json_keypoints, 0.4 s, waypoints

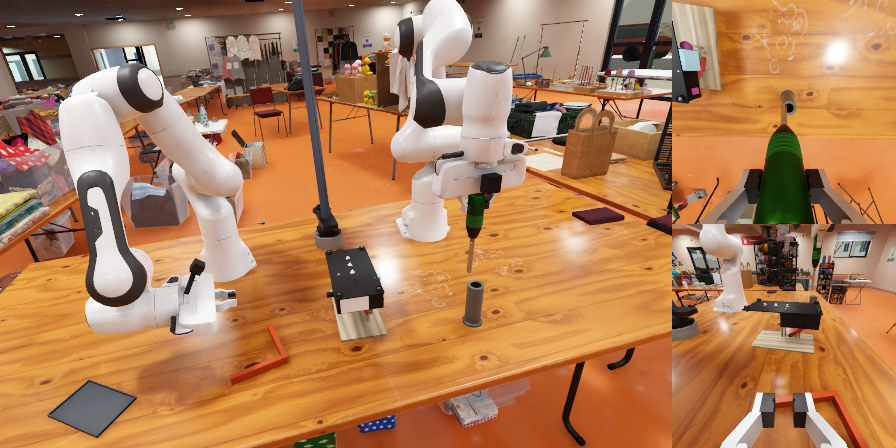R 432 -322 139, -8 99 -14, 100 8 0, 14. L 526 238 316, -1 0 -100, -1 100 0, 35. Camera 1190 -217 651, -88 19 -43, 24 97 -7
{"right": {"points": [441.8, -440.9, 156.0, 414.7, -323.9, 139.1, 449.0, -321.0, 139.1]}, "left": {"points": [526.8, 238.9, 435.9, 525.6, 266.2, 315.8, 526.4, 210.7, 316.0]}}

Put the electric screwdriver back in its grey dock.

{"right": {"points": [441.8, -440.9, 155.8, 414.7, -323.9, 139.1, 449.1, -321.1, 139.1]}, "left": {"points": [537.8, 250.6, 357.3, 537.6, 272.8, 237.2, 538.0, 227.4, 237.3]}}
